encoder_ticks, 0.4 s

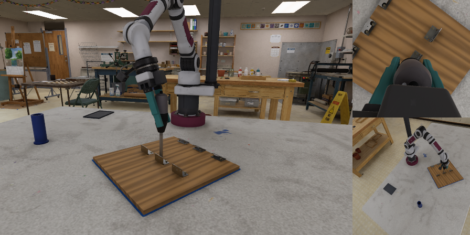R joints 10 37 90 6 64 -122, 453 -4 132, 6 32 -95, 98 -17 0, 38. Camera 1015 151 295, -95 -20 -26, -21 98 2
2167,2475,3077,2117,2773,660,38

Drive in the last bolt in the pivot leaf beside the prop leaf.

2166,2466,3076,2111,2780,662,28
